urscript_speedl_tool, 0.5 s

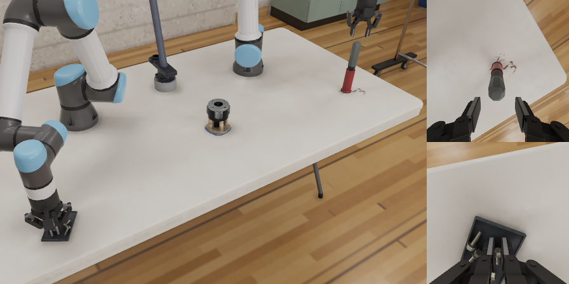R -454 955 822, 0 100 0, -93 0 -38, 10. L 616 703 1666, 0 100 -1, 100 0 -9, 50. Camera 985, 1 61 79, 100 -1 0

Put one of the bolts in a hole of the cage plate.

speedl(in_tool([-0.034, -0.066, -0.086, 0.10, -0.11, -0.40]), a=5) # right
rq_move(255) # right
speedl(in_tool([0.000, 0.000, 0.000, 0.00, 0.00, 0.00]), a=5) # left
rq_move(105) # left
